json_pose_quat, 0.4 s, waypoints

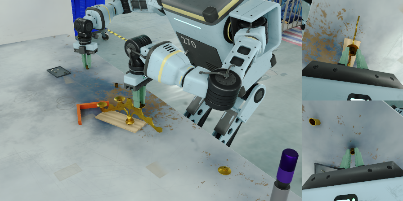R 416 -492 781, 0 0 -100, -65 76 0, 14. L 475 129 870, 0 -1 -100, 91 41 0, 22. Base. Camera 1000 1012 1442, -48 -73 -48, -84 54 1
{"right": {"position": [0.416, -0.492, 0.781], "rotation": [0.000, 0.345, -0.938, 0.001], "gripper": 0.014}, "left": {"position": [0.475, 0.129, 0.870], "rotation": [0.000, 0.543, 0.840, -0.003], "gripper": 0.022}, "base": [0.000, 0.000, 0.000]}

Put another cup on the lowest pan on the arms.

{"right": {"position": [0.416, -0.491, 0.786], "gripper": 0.009}, "left": {"position": [0.475, 0.129, 0.878], "rotation": [0.001, 0.543, 0.840, -0.004]}}
